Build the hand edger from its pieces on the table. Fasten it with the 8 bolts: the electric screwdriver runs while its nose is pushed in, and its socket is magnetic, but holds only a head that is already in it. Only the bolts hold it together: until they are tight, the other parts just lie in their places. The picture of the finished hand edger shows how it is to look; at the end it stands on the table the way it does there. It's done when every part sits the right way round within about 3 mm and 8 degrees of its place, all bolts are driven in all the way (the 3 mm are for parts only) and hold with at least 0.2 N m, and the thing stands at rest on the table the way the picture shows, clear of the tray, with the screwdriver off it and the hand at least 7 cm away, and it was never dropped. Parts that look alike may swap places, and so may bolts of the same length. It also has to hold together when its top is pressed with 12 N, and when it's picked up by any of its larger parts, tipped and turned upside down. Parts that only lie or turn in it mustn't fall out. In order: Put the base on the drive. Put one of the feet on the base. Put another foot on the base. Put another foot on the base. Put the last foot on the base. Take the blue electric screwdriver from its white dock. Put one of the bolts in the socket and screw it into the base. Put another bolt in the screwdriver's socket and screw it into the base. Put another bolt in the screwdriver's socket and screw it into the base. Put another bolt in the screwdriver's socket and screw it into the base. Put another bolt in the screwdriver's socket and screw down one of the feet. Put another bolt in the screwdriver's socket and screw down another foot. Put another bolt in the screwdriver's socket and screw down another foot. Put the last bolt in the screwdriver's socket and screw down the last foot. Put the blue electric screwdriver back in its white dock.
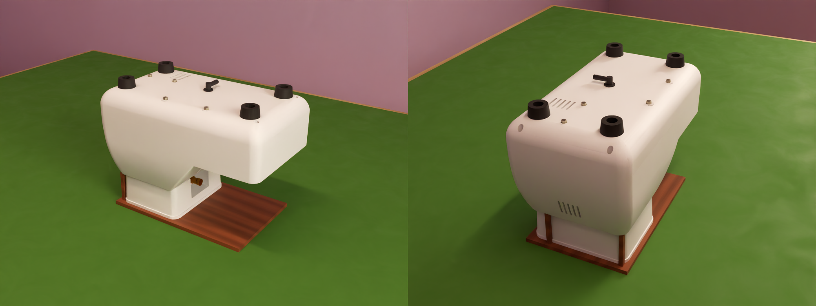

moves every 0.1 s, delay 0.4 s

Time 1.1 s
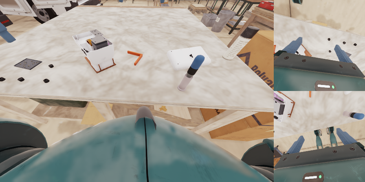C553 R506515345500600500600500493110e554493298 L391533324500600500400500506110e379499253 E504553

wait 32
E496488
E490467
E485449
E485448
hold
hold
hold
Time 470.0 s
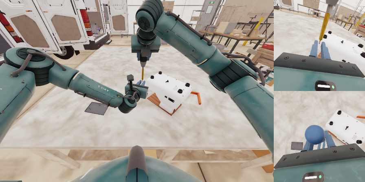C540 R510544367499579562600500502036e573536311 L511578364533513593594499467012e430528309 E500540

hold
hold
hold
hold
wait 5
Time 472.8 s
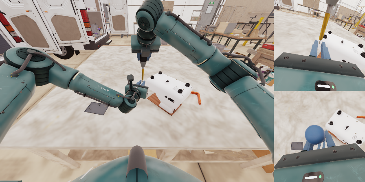C540 R510544367499579562600500502036e573536311 L511578364533513593594499467012e430528309 E500540

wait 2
R500496500 L499500497
R501492500 L497499493500501501500
R503484502500502500500 L493498486501505503500
R506476506500504500500 L489498480502508505500
R513472514501507500500 L483499480503511507500e468495490
R521474522501510500500 L479500482503514509500e454503484
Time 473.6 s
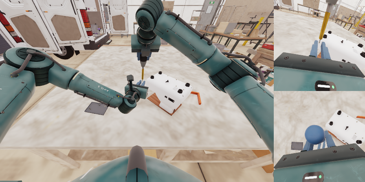C540 R510542367499579562600500501036e573536311 L510577362534514593594500465012e429528309 E500540

R528482530500511500500 L475503487503515511500e447509479
R532490536500512500500 L474505492504516511500e448511475
R534498538501512500500 L473506497504515512500e454509473
R534505538501512500500 L472508499504514513500
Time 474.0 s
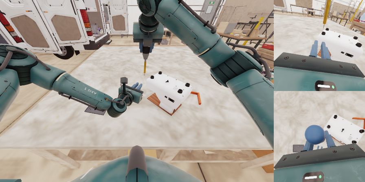C540 R516532373505579562600500492036e571529311 L504577355546514587587510452012e416527305 E500540

R533510537500512500500 L473508501504514513500
R534513535500513500500 L473508502504514514500
R530516531501512500500 L474509503503513514500
R526519527501510500500 L475510503503512514500
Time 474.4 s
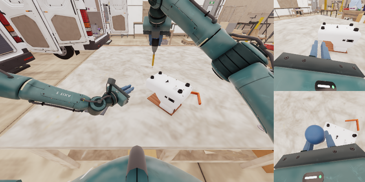C540 R530531389516579560597500474036e568525310 L492580352561519576571528436012e397530294 E500540

R519521520501508500500 L475510504503512515500
R512520512501507499500 L474510505502512515500
R507517506500505499500 L474510506502511515500
R503514503500503500500 L474512506501511516500
